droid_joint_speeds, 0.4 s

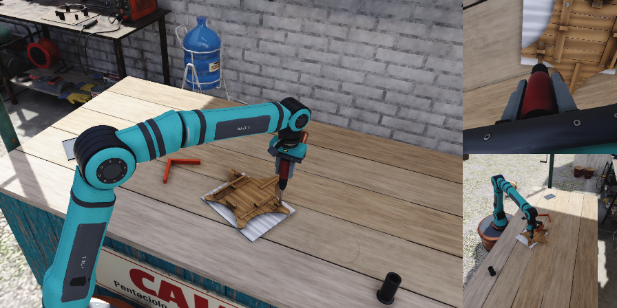R joints 36 17 82 -1 81 -31, 684 -449 926, -1 0 -100, 7 100 0, 34. Base. Camera -267 -667 1732, 73 32 -61, 41 -91 2

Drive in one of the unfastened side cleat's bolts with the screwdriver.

[0.03, 0.02, -0.04, 0.06, 0.05, -0.04, 0.78, 0.000, 0.000, 0.000]
